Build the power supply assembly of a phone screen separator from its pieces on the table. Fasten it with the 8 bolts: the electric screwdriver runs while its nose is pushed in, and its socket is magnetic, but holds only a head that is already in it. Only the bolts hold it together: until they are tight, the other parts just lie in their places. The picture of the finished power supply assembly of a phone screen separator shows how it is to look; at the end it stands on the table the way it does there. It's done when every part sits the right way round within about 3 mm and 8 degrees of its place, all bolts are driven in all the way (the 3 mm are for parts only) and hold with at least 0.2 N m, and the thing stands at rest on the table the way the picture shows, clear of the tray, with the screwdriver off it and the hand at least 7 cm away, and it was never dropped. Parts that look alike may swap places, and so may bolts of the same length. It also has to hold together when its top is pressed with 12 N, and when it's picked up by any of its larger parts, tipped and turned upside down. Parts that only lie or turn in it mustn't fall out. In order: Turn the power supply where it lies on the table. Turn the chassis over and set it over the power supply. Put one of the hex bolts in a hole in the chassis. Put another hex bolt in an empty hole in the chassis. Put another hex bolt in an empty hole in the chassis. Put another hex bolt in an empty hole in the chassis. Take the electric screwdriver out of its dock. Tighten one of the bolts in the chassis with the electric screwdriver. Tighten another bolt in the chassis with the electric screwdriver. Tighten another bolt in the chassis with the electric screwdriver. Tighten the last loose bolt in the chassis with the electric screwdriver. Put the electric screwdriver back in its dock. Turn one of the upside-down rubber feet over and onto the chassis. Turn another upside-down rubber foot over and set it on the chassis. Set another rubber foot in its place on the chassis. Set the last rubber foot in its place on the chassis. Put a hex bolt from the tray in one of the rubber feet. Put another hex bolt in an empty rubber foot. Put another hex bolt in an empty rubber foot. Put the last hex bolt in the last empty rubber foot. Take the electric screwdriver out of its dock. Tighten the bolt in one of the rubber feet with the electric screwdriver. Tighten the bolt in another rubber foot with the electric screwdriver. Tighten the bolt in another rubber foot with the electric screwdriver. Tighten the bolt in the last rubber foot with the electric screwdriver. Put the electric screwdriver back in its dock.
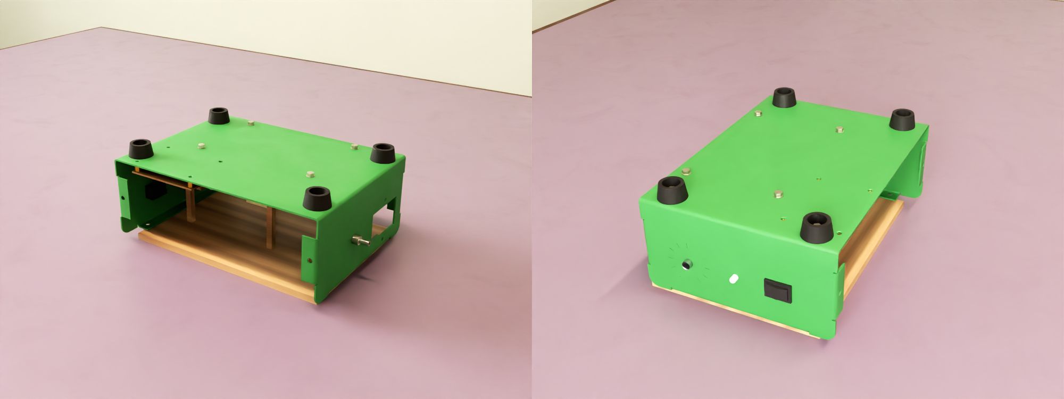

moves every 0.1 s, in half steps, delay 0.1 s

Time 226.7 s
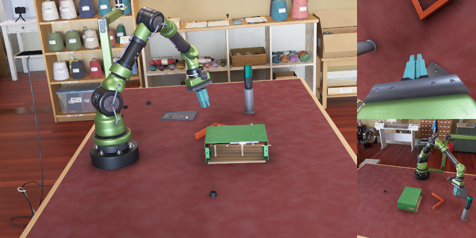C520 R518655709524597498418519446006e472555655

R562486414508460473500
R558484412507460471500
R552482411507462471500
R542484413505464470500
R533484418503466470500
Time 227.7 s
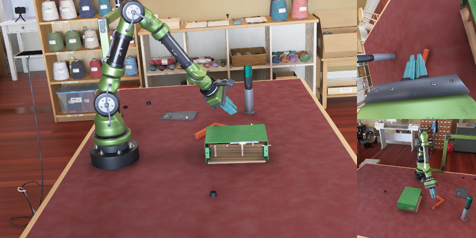C520 R541647665559574534485551415006e460544635

R499482427497474465500
R492482430498474463500
R486482431496474461500
R482484433496476461500
R478486434496478461500
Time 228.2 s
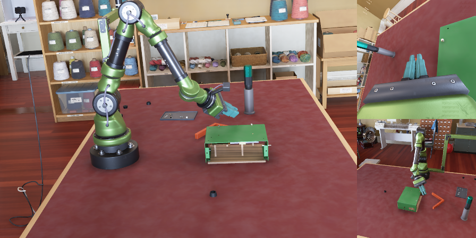C520 R540642646570553547522547415006e461545628

R475484436494478459500
R469482439494480457500
R464484442495482455500
R460488445493484452500
R456490445493486450500
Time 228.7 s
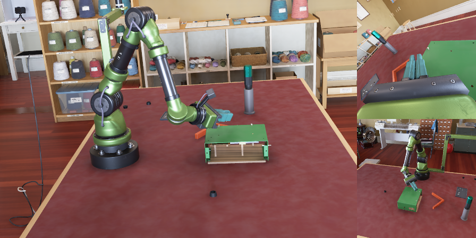C520 R532638629576527559552528420006e468550616

R455492451495488455500
R461500462496492461500
R475512478496494471500
R491522493496496483500
R500526502499498494500
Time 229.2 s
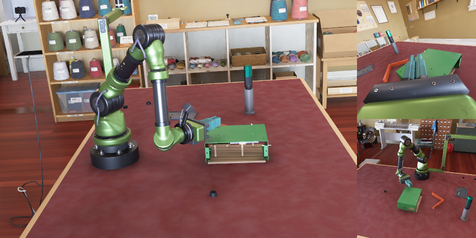C520 R522638617576502565565502424006e474561597

R503520505
R503512505500500500500
hold
hold
hold
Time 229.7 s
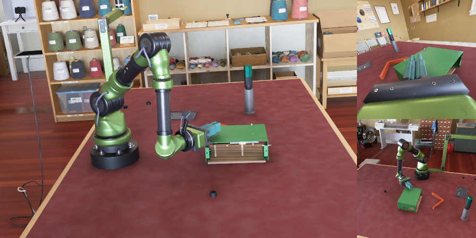C520 R522642618575500566566499425006e478566595

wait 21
R500502500
hold
R502504498
R502506498
R502508498
R500506500
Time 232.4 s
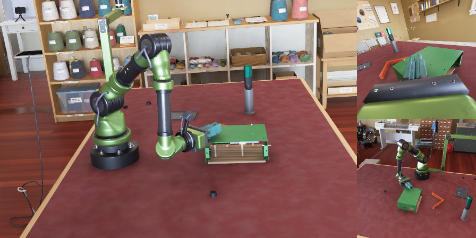C520 R522643618575500566566500425006e478567594

R500504500
R502504500
hold
hold
hold
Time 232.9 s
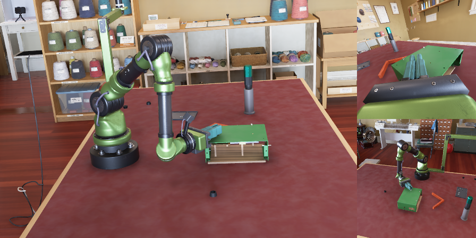C520 R523644618575500566566499425006e479568594

hold
R498502500
hold
hold
R500502500
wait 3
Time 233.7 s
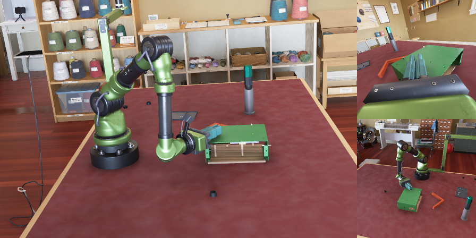C520 R522645618575500566566499425006e479568593

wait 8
R502502500
hold
R500502500
R500502500
R500504500
R500504500
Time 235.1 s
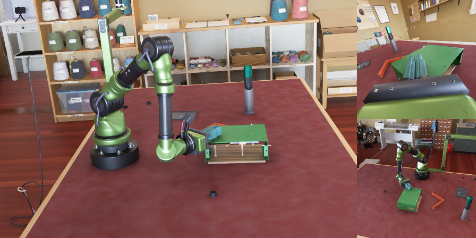C520 R522645618575500566566499425006e480569593

R500504500
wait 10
R500502500500500500514
R500502500500500500505
hold
hold
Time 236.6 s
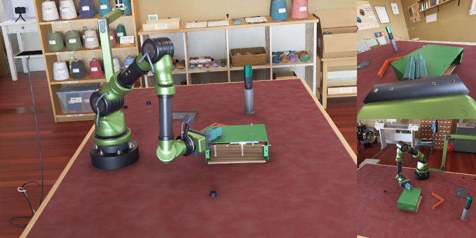C520 R522646618575499566566499425006e480570593

hold
hold
hold
hold
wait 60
R500496500
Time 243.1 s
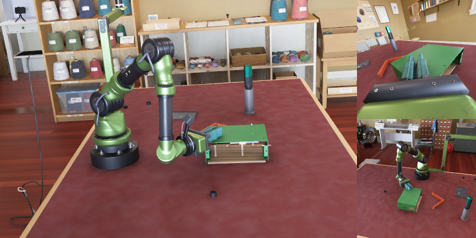C520 R522646618575499566566499425011e480570593

R500490500
R496480497
R495468493502500502500
R503456492507502509500
R515452496511502520500
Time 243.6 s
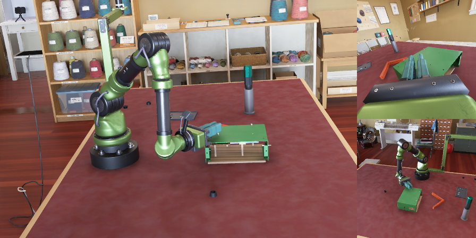C520 R522641617576500566566501424011e477566594

R536462505518504531500
R553476512524508540500
R566492520528512545500
R569502525529514547500
R568508529531516549500
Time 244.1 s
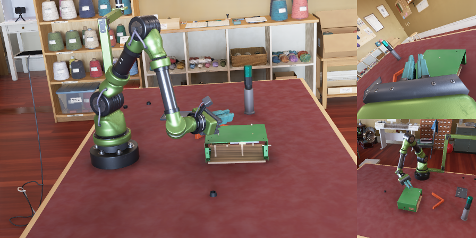C520 R532634619577512562557532424011e471555606

R566510530531518549500
R563512536531520547500
R559514539532522545500
R554514547532524545500
R549514550532526545500
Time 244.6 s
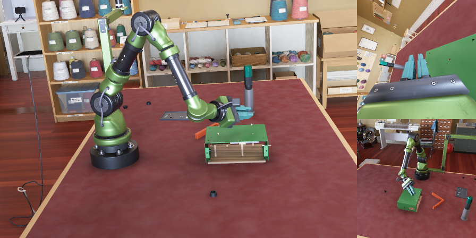C520 R551637630578531555517574435011e472552615

R542514555530528545500
R538516556530528543500
R534514558530530543500
R527514559530532543500
R523512564530532541500
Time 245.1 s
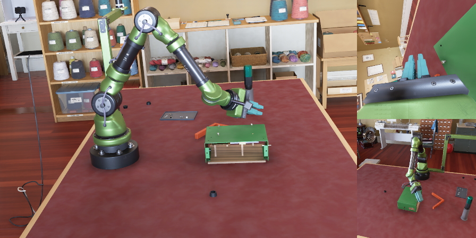C520 R562641645574548546469586460011e473551623

R516514569528534539500
R507514572528536539500
R499514575528536539500
R492514576527536538500
R486514579525538538500
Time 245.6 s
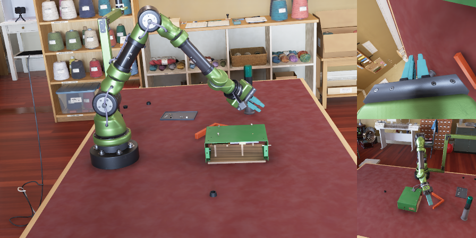C520 R564644664567563538432573498011e473551630

R478512580525540538500
R470510578523540538500
R462512577521542538500
R455512580521542538500
R449512581519542537500e503506535
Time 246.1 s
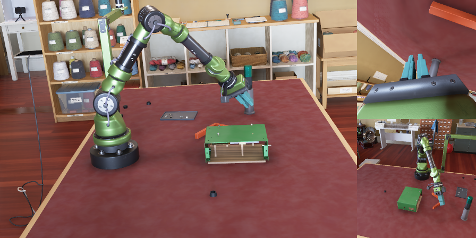C520 R556648685555578530419542540011e475552635

R441512580517544537500
R434510577515544537500
R426508576513544536500
R418506571509544536500
R413504568507544535500
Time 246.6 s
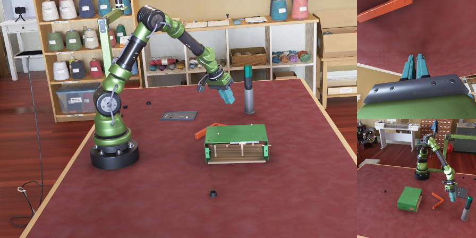C520 R541650704539589524431511571011e474553646

R411500565505544535500
R407500563501544533500
R402502556499542532500
R397502551497540530500
R396504547493540529500
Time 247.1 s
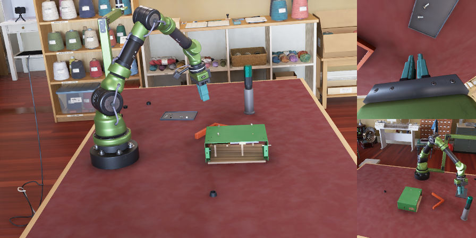C520 R514651722515598514469492595011e470554657

R396508545492538529500
R399516537490536527500
R406522530490532523500
R424528521491526517500
R445530514494518513500e505516521
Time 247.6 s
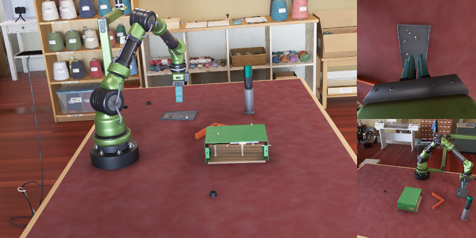C520 R487654732495600504503496600011e466557667

R469526507497510508500
R488518502
R496508499
hold
hold
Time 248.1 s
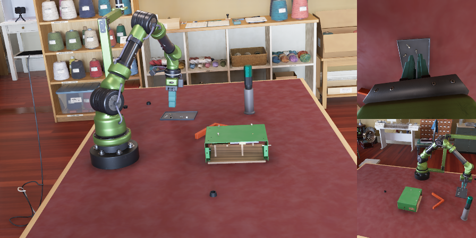C520 R481659733490600502510499600011e466559670

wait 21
R498502500
R494506501500502500500
R487512504500506500500
R479518505498510502500
R475524504498510502500
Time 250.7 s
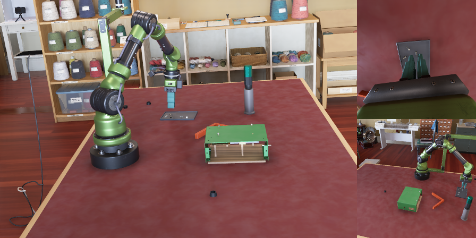C520 R480661733490599502513499599011e466560671

R477528505500510500500
R483526504
R492522501
R498518500500502500500
R500514498
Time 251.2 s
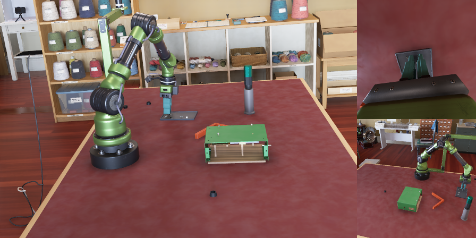C520 R475668734490599502518500598011e465562674

R502510498
R500506498
R500504500
hold
hold
hold
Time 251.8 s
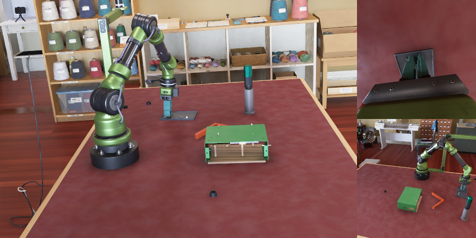C520 R475669734490599502519500598011e466562675

hold
hold
hold
hold
R500502500500500500489
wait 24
R500500500
R500494502
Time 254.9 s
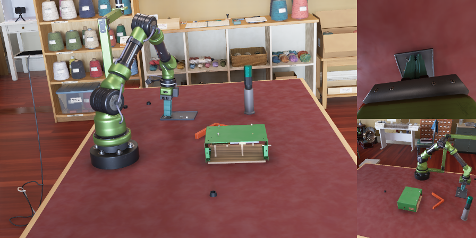C520 R475669734490599502519500598006e466562675

R500484500
R502468498
R507458491499504504500
R520454477497510510500
R533460458494518515500
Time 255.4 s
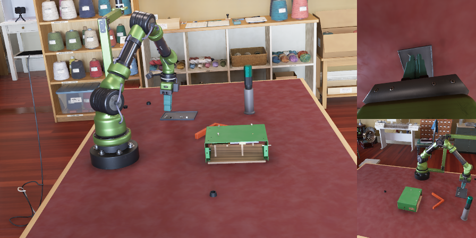C520 R476662732488599502521500598006e465560672

R546472438493526521500
R556484426492532527500
R559490420493534531500
R557490420497536534500
R554484421502540537500
